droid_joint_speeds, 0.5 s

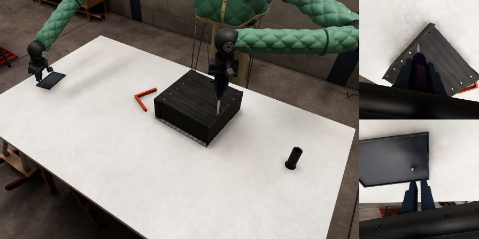R joints 74 55 -98 59 -109 63 -94, 889 -733 802, 10 -32 -94, 95 30 0, 8. L joints 79 59 -80 115 84 -93 -99, 699 298 1054, 0 0 -100, 43 -90 0, 27. Torso joints 754. Base. Camera 1524 628 1758, -59 -38 -71, -54 84 0

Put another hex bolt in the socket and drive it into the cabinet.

[0.00, 0.00, 0.00, 0.00, 0.00, 0.00, 0.00, 0.92, 0.00, 0.00, 0.00, 0.00, 0.00, 0.00, 0.00, 0.84, 0.000, 0.000, 0.000, 0.000]
